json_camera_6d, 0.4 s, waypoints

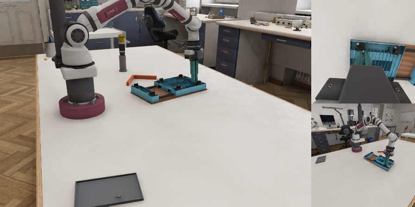R 180 -113 1266, 6 95 30, -82 22 -53, 5. Camera 1186, 0 -93 -38
{"arm": {"position": [0.180, -0.113, 1.266], "rotation": [0.570, 0.210, -0.794, -0.819, 0.219, -0.530], "gripper": 0.005}}

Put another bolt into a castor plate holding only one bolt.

{"arm": {"position": [0.180, -0.111, 1.267], "rotation": [0.570, 0.210, -0.794, -0.819, 0.220, -0.530], "gripper": 0.004}}
